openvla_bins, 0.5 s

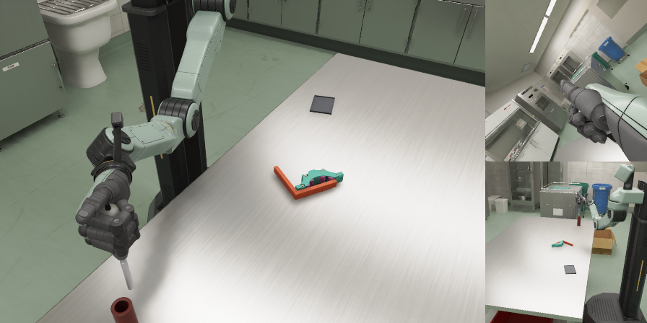R -142 109 597, 81 37 -45, -58 49 -65, 0, tips 77 115 95, 29 41 75, 6 38 72, -15 38 77. Base. Camera 1542, -1 -78 -63

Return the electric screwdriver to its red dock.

112 141 115 126 137 132 0 128 128 128 128 128 128 128 128 128 128 128 128 128 128 128
